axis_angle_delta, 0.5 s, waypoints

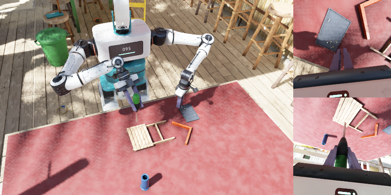R 465 -30 289, 60 23 -76, -34 94 1, 35. L 341 296 62, 1 -7 -100, 61 -79 6, 10. Base. Camera 1231 -249 1186, -66 23 -72, 32 95 1

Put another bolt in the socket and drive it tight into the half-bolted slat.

right position: 0.0 0.0 0.1; rotation: -0.45 -0.88 -0.15 0.1; gripper: 0.0
left position: -1.3 2.9 -2.5; rotation: 0.18 -0.02 -0.98 22.1; gripper: 1.2
base: 0.0 0.0 0.0
